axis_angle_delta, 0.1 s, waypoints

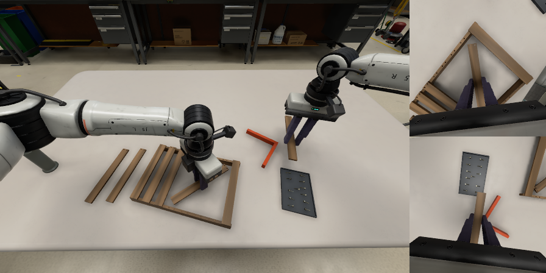R 516 -297 94, 0 0 -100, 26 97 0, 24. L 397 12 26, 0 -1 -100, -82 -57 0, 24. Base. Head 0 48. Camera 149 0 520, 67 0 -74, 0 -100 0

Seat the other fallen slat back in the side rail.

right position: 0.0 0.0 0.0; rotation: 0.15 -0.53 -0.83 0.4; gripper: 0.0
left position: 0.1 0.1 1.2; rotation: 0.06 0.07 -1.00 1.1; gripper: 0.0
base: 0.0 0.0 0.0
